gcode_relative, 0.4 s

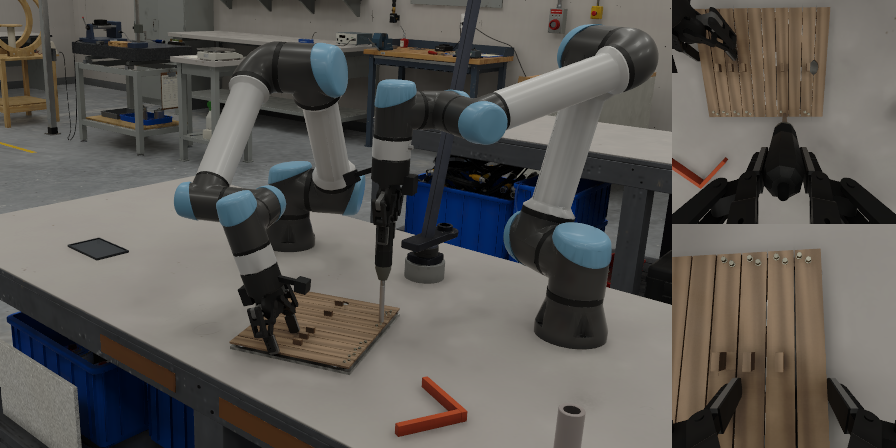R 545 45 30, -17 30 -94, 94 32 -7, 85. L 341 131 227, 1 -1 -100, -95 -32 -1, 35. Camera 1555 1042 698, -72 -62 -29, -66 75 3

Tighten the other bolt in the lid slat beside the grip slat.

T2 G91 G1 X-1.4 Y-1.7 Z-0.1 A0.0 B0.0 C0.0 S24.9
